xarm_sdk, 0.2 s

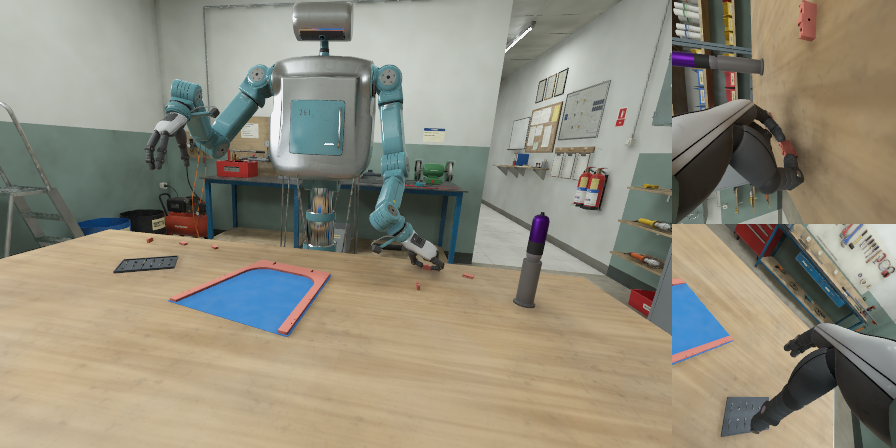R 482 -307 296, 0 0 -100, 100 0 0, 96, tips 15 -12 123, 21 106 124, 4 106 125. L 300 416 9, -56 30 -78, -46 -89 -1, 13, tips 19 -27 107, 19 -65 108, 6 -45 63. Base. Camera 1230 280 353, -96 -17 -24, -18 98 4
right.set_servo_cartesian([482.5, -307.5, 296.3, -179.9, 0.1, 90.0])
right.set_gripper_position(850)
right.move_thumb(15.0, -11.9, 123.1)
right.move_index(21.2, 105.6, 124.3)
right.move_middle(4.0, 106.1, 125.3)
left.set_servo_cartesian([299.8, 415.7, 8.5, -179.2, 39.1, -27.0])
left.set_gripper_position(118)
left.move_thumb(18.8, -26.8, 107.1)
left.move_index(18.6, -65.3, 108.0)
left.move_middle(6.4, -44.9, 62.7)
base.move(0.0, 0.0, 0.0)

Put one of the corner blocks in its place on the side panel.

right.set_servo_cartesian([482.5, -307.6, 296.2, -179.9, 0.0, 90.0])
left.set_servo_cartesian([300.1, 415.4, 8.5, -179.2, 38.9, -27.0])
left.set_gripper_position(0)
left.move_thumb(19.6, -41.7, 100.1)
left.move_index(20.5, -50.8, 100.5)
left.move_middle(6.4, -44.9, 62.6)
base.move(0.0, -0.1, 0.0)
